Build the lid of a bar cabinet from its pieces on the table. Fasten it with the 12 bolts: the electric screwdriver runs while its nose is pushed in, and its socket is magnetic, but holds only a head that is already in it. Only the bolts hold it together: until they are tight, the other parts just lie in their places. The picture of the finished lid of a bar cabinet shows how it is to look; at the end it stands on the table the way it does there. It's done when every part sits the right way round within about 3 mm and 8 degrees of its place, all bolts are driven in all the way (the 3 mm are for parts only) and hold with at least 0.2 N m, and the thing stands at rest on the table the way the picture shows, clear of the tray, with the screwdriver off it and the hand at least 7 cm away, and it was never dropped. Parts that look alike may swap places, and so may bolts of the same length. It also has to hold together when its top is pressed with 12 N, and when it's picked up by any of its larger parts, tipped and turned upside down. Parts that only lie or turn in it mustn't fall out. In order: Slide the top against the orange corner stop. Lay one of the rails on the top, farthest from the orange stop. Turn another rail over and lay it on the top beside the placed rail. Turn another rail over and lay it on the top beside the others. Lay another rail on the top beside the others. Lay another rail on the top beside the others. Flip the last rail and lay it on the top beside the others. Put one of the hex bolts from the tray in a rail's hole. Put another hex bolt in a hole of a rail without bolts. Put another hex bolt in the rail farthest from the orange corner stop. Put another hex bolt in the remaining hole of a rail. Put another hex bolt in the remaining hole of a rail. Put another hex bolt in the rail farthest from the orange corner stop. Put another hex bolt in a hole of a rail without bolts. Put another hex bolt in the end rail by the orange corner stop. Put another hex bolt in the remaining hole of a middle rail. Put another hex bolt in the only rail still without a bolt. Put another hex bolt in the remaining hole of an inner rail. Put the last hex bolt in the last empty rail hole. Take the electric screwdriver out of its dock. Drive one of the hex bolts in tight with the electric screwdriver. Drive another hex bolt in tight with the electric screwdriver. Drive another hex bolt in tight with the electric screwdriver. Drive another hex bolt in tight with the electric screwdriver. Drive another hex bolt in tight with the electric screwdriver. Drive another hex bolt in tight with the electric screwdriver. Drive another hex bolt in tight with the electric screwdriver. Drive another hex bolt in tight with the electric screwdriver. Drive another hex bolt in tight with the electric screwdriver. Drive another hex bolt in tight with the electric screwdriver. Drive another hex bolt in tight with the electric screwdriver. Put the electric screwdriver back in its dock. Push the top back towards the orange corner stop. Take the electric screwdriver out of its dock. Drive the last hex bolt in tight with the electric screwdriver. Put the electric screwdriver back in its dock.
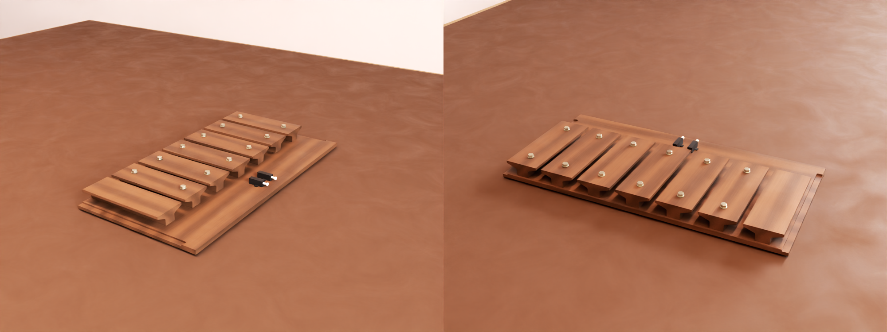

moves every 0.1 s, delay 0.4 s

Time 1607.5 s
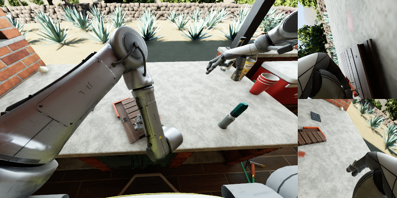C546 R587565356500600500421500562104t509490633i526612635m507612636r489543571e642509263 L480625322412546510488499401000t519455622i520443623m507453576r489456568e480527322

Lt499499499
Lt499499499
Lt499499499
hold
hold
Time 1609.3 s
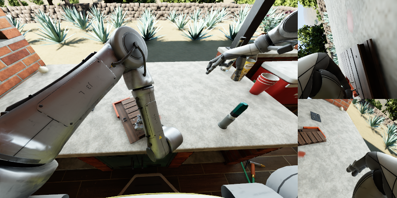C546 R587565356500600500421500562104t509490633i526612635m507612636r489543571e642509263 L480625322412546510488499401000t519455623i519443623m507453576r489456568e480527322

Re499499502 L500502499499502505500t499498500e499513503
L500502499499501503500t499498499e496513504
L499501499t499499499e494511505
Re499501502 Lt499499499e493511504
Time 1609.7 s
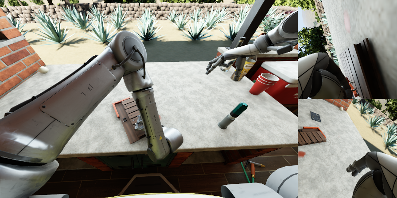C546 R587566356500600500421500562104t509490633i526612635m507612636r489543571e642510263 L480626322410542511486497401000t519455622i520443623m507453576r489456568e480530323

L499501499500501500500t499499499
hold
L499499500t499498500
Lt499498500
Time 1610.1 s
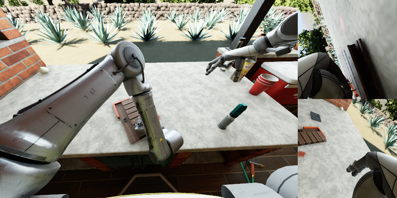C546 R587567356500600500421500562104t509490633i526612635m507612636r489543571e642509263 L480628322409539511485495401000t519455622i520443623m507453576r489456568e478536325

L498500499t499498500
L499501499t499499499
Lt499499499
L500501499t499499499
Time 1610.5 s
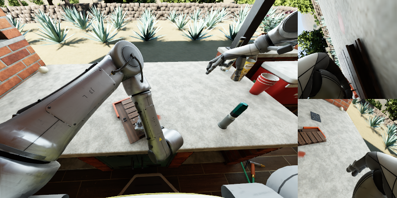C546 R587566356500600500421500561104t509490633i526612635m507612636r489543571e642509263 L480627322409539512484495401000t519455623i520443623m507453576r489456568e477536325

Lt499498499
Lt499498499
Lt499498499
Lt499498500
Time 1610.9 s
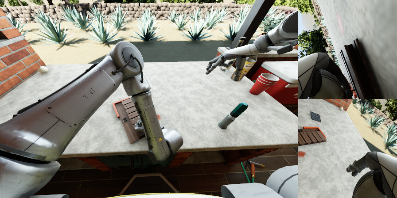C546 R587566356500600500421500562104t509490633i526612635m507612636r489543571e642509263 L480627322409539512484495401000t519455622i520443623m507453576r489456568e477536325

Lt499498500
Lt499498499
Lt499499499
Lt499499499
L499500499t499499500
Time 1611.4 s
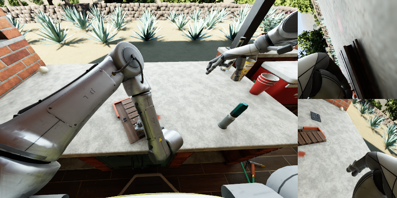C546 R587566356500600500421500562104t509490633i526612635m507612636r489543571e642509263 L480628322409539512484495401000t519455622i520443623m507453576r489456568e477536325

L499501499m500500501
Lr500500501
L500501499i500501500
Lt500500499i500501500m500500499r500500499
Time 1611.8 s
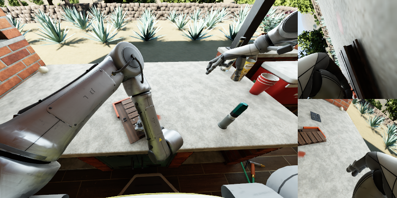C546 R587566356500600500421500562104t509490633i526612635m507612636r489543571e642509263 L480628322409539512484495401000t519455622i520443623m507453576r489456568e477536325

L499500498t500501500i500499500r500500499
Lt500501500
Lt500502500i500498500
Lt499504500i499496500m500500502r500500501
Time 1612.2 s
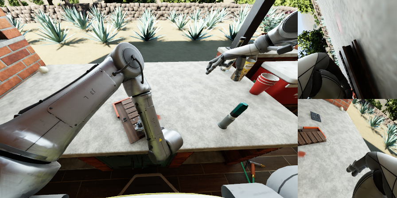C546 R587566356500600500421500562104t509490633i526612635m507612636r489543571e642509263 L480628322409539512484495401000t519455623i519443624m507454576r489456568e477537325

Lt499507500i499494500r500500503
Lm500500502
Lm500500502
Lt500501500m500500502r500501501
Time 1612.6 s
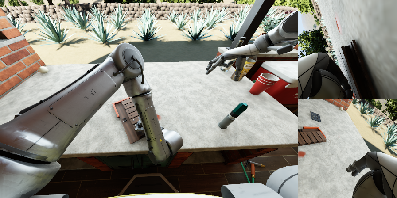C546 R587566356500600500421500562104t509490633i526612635m507612636r489543571e642509263 L480628322409539512484495401000t519456623i520442624m507454575r489456567e478537325

Lm500499502
Lr500500501
hold
hold
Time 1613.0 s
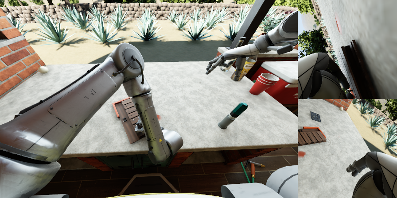C546 R587566356500600500421500562104t509490633i526612635m507612636r489543571e642509263 L480628322409539512484495401002t517463623i519436624m507454578r489456570e478537325

hold
hold
hold
hold
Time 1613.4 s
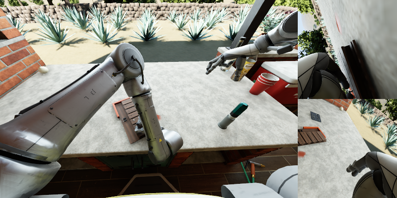C546 R587566356500600500421500562104t509490633i526612635m507612636r489543571e642509263 L480628322409539512484495401002t517463623i519436624m507453580r489456571e478537325

hold
hold
hold
hold
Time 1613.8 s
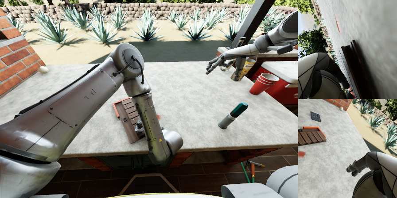C546 R587566356500600500421500562104t509490633i526612635m507612636r489543571e642509263 L480628322409539512484495401002t517463623i519436624m507453580r489456571e478537325

hold
hold
hold
hold
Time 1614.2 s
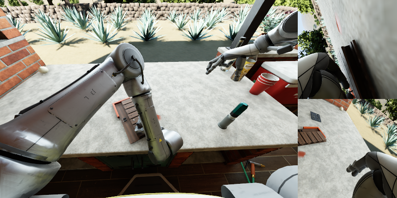C546 R587566356500600500421500562104t509490633i526612635m507612636r489543571e642509263 L480628322409539512484495401002t517463623i519436624m507453580r489456571e478537325

hold
hold
hold
hold
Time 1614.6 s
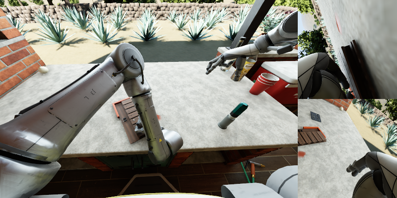C546 R587566356500600500421500562104t509490633i526612635m507612636r489543571e642509263 L480628322409539512484495401002t517463623i519436624m507453580r489456571e478537325

hold
hold
hold
hold
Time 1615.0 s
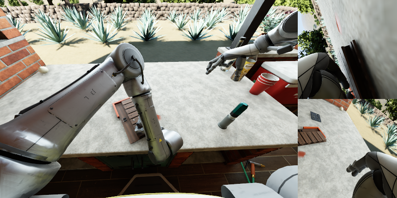C546 R587566356500600500421500562104t509490633i526612635m507612636r489543571e642509263 L480628322409539512484495401002t517463623i519436624m507453580r489456571e478537325

hold
hold
hold
hold
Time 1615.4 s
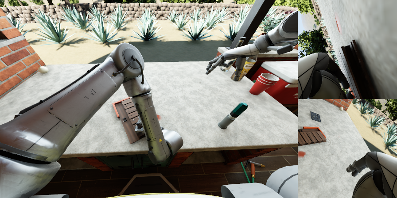C546 R587566356500600500421500562104t509490633i526612635m507612636r489543571e642509263 L480628322409539512484495401002t517463623i519436624m507453580r489456571e478537325

hold
hold
hold
hold
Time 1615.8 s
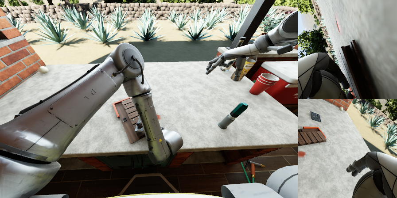C546 R587566356500600500421500562104t509490633i526612635m507612636r489543571e642509263 L480628322409539512484495401002t517463623i519436624m507453580r489456571e478537325

hold
hold
hold
hold
